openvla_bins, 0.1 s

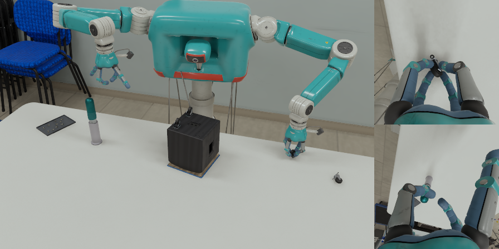R -294 -158 1404, 1 84 54, -58 45 -68, 11, tips 0 -12 111, 97 0 108, 0 13 111, -96 0 108. L 425 111 1485, 1 83 55, 60 44 -67, 16, tips 0 15 123, 17 0 124, 0 -15 124, -18 0 124. Base. Camera 1693, -1 -84 -55

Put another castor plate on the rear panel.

128 128 128 128 128 128 23 128 128 128 128 128 128 128 128 128 128 128 128 128 127 128 128 128 128 0 128 127 126 125 128 126 128 131 125 131 128 125 128 128 128
